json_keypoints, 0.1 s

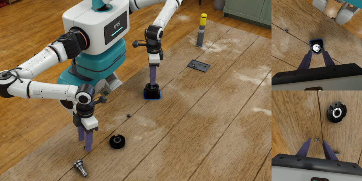R 273 -474 32, -7 -11 -99, 89 -45 -1, 54. L 358 -22 96, 0 0 -100, -51 86 0, 44. Base. Camera 850 -1059 982, -38 67 -64, 87 49 0
{"right": {"points": [280.8, -460.6, 151.4, 239.6, -457.5, 32.9, 305.4, -490.4, 32.0]}, "left": {"points": [357.9, -21.9, 215.9, 341.9, 5.5, 95.9, 374.6, -49.6, 96.0]}, "base": [0.0, 0.0, 0.000]}

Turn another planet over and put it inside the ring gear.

{"right": {"points": [276.9, -461.6, 151.7, 239.2, -466.8, 33.7, 300.3, -479.9, 31.3]}, "left": {"points": [357.8, -21.9, 216.0, 341.8, 5.5, 96.0, 374.5, -49.6, 96.1]}, "base": [0.0, -0.1, 0.000]}
